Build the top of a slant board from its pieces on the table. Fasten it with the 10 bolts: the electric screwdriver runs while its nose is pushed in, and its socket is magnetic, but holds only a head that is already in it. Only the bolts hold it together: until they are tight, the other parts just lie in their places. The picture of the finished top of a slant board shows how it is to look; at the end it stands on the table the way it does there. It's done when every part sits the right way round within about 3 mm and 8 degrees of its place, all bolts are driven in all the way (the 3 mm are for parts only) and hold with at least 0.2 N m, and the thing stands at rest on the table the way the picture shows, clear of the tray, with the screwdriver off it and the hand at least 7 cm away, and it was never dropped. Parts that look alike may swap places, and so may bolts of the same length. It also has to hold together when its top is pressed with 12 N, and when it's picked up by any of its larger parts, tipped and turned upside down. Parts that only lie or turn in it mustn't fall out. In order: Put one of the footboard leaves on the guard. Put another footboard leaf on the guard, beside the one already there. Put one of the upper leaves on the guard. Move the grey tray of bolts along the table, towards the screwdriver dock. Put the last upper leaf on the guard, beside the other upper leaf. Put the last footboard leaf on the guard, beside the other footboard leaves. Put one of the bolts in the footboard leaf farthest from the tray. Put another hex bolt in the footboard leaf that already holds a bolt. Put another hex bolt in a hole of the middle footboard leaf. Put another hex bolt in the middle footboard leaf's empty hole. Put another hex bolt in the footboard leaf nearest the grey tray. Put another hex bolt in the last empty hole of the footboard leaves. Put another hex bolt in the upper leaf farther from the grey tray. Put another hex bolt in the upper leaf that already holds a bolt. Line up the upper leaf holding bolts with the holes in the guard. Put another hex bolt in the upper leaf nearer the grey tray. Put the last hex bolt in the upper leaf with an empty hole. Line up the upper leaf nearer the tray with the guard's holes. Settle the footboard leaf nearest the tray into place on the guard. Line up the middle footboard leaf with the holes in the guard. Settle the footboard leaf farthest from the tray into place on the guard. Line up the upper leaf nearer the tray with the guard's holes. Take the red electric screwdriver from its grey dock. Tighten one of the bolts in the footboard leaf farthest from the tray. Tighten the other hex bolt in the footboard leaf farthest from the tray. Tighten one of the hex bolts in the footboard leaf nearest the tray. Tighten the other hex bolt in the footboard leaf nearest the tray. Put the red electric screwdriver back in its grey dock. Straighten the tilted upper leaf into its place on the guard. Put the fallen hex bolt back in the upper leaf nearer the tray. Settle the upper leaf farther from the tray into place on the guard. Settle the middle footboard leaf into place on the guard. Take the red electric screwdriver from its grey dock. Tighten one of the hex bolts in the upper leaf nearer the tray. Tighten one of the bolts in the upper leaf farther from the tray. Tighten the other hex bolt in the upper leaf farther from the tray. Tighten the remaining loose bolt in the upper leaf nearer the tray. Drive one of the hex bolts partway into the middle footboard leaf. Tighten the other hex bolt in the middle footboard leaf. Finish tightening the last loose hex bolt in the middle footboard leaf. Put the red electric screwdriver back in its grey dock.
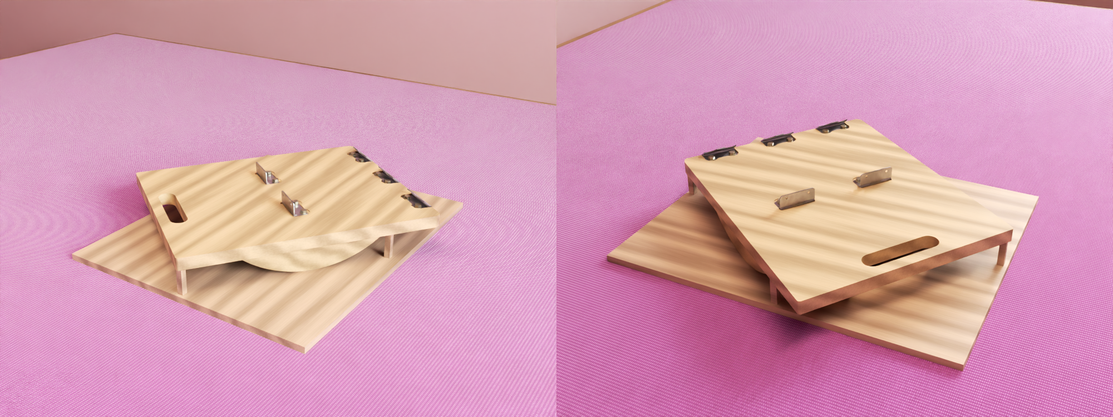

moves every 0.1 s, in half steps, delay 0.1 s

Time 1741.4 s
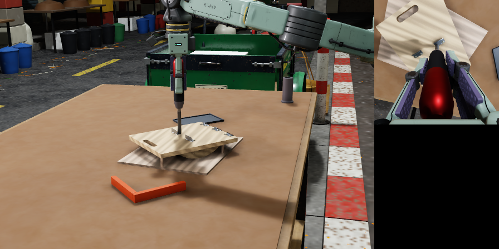C516 R490575606499600500497500600029e564531557

hold
hold
hold
hold
